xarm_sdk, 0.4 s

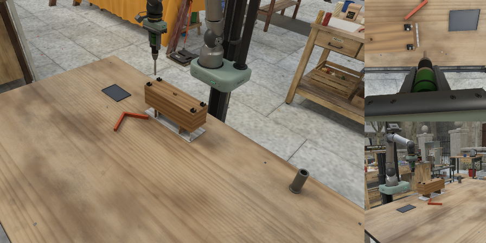R 477 -9 1077, 0 0 -100, 8 -100 0, 33. Base. Camera 1249 896 1620, -57 -51 -65, -70 71 6
arm.set_servo_cartesian([477.0, -9.3, 1077.0, -179.9, 0.0, 4.3])
arm.set_gripper_position(254)
base.move(0.0, 0.0, 0.0)

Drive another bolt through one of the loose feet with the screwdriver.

arm.set_servo_cartesian([461.8, -67.7, 1003.9, -180.2, 0.3, 2.4])
arm.set_gripper_position(177)
base.move(0.0, 0.2, 0.0)
